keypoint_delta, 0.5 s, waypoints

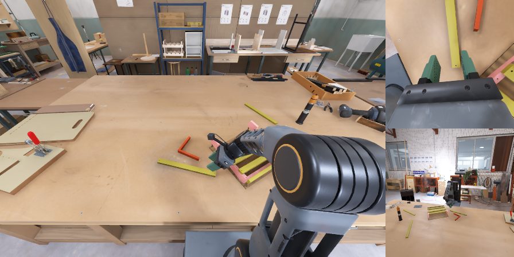R 89 528 383, -61 79 7, 23 9 97, 46. Base. Camera 1383, 0 65 76, 100 0 0

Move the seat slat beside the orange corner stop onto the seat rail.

R339519543621549469624548468 B500500500
